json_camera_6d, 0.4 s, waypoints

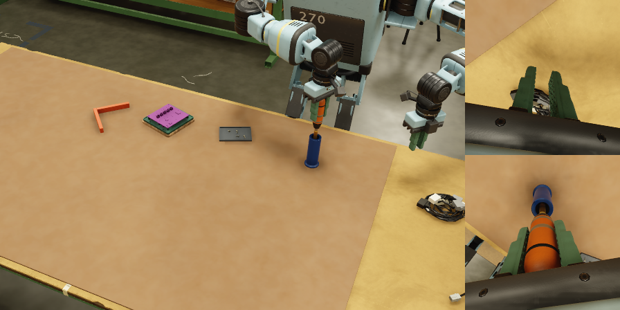R 265 -125 1665, -2 77 64, -79 38 -49, 31. L 566 -30 1659, -2 77 64, 93 -21 29, 18. Base. Camera 1161, 2 -77 -64
{"right": {"position": [0.265, -0.125, 1.665], "rotation": [0.619, 0.509, -0.598, -0.785, 0.384, -0.486], "gripper": 0.031}, "left": {"position": [0.566, -0.030, 1.659], "rotation": [-0.358, -0.605, 0.712, 0.934, -0.213, 0.288], "gripper": 0.018}, "base": [0.000, 0.000, 0.000]}

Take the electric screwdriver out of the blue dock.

{"right": {"position": [0.267, -0.173, 1.623], "rotation": [0.618, 0.510, -0.598, -0.786, 0.384, -0.485], "gripper": 0.000}, "left": {"position": [0.566, -0.030, 1.660], "rotation": [-0.357, -0.606, 0.711, 0.934, -0.214, 0.287], "gripper": 0.018}, "base": [0.000, 0.000, 0.000]}
